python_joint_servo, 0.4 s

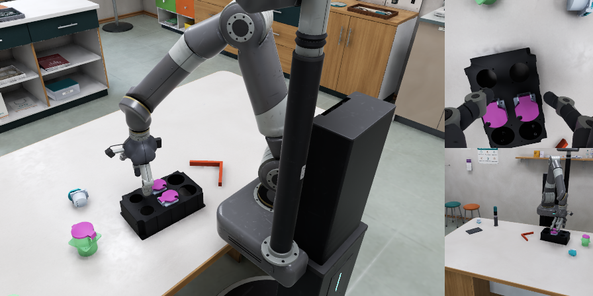R joints -28 12 -2 125 -11 45 34, 452 199 140, 7 4 -100, 94 -34 5, 80, tips 0 -53 176, 30 124 157, 0 50 178, -30 122 159. Torso joints 679. Base. Camera -377 686 915, 57 -59 -57, -71 -70 1
arm.servo_j([-0.492, 0.209, -0.026, 2.178, -0.190, 0.784, 0.598])
arm.gripper.move(0.080)
arm.move_thumb(0.000, -0.053, 0.176)
arm.move_index(0.030, 0.124, 0.157)
arm.move_middle(0.000, 0.050, 0.178)
arm.move_ring(-0.030, 0.122, 0.159)
torso.move(0.679)
base.move(0.000, 0.000, 0.000)

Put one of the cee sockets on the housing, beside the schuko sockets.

arm.servo_j([-0.517, 0.326, 0.125, 2.012, -0.254, 0.887, 0.164])
arm.gripper.move(0.081)
arm.move_index(0.030, 0.124, 0.158)
arm.move_middle(0.000, 0.051, 0.178)
arm.move_ring(-0.030, 0.126, 0.155)
